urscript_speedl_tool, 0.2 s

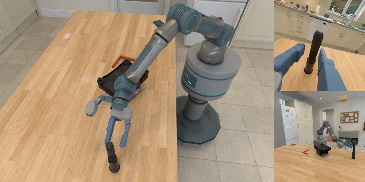R -107 684 343, -23 34 -91, -97 0 24, 44. Base. Camera 858, 0 74 67, 100 0 0

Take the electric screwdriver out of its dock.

speedl(in_tool([-0.001, 0.003, 0.002, 0.00, 0.00, 0.00]), a=5)
rq_move(131)
set_base([0.000, 0.000, 0.00])
